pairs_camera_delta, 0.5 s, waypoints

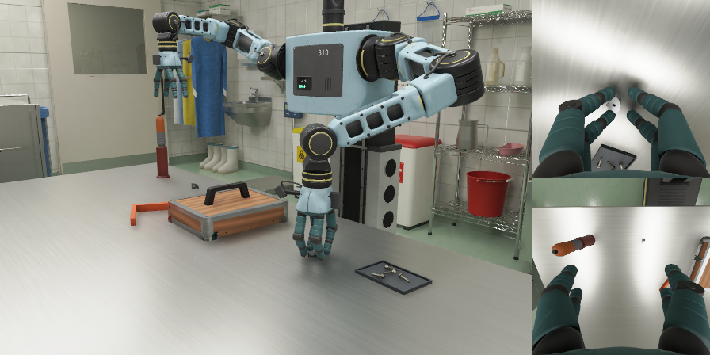R -314 -275 1526, 1 98 22, 64 16 -75, 112, tips 19 -66 131, 19 66 131, -19 66 131, -19 -66 131. L 100 145 951, 0 98 21, 48 -18 86, 15, tips 19 16 131, 19 -16 131, -19 -16 131, -19 16 131. Base. Camera 366, -1 -98 -22

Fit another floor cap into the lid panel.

R: position x=+0 y=+0 z=+0 | L: position x=-4 y=+4 z=-6 rotation rx=+0.1 ry=+0.0 rz=-0.1 grip=+1 thumb thumb_x=+0 thumb_y=+1 thumb_z=+0 index index_x=+0 index_y=+0 index_z=+0 middle middle_x=+0 middle_y=+0 middle_z=+0 ring ring_x=+0 ring_y=+0 ring_z=+0 | base forward=+0 left=+0 turn_left=+0.0
